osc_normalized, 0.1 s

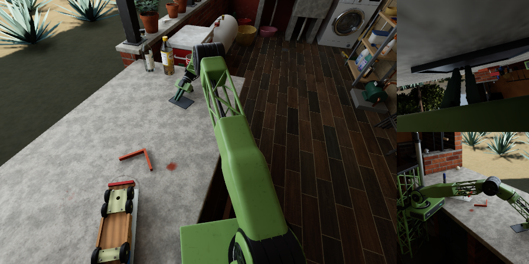R 967 205 10, -60 57 -57, -69 -72 0, 11. Base. Head -8 48. Camera 18 184 740, 66 -9 -74, -14 -99 0

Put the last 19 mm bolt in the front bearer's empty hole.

[0.001, 0.002, 0.002, 0.000, 0.000, 0.000, 0.89, 0.000, 0.000, 0.000, 0.000, 0.000]
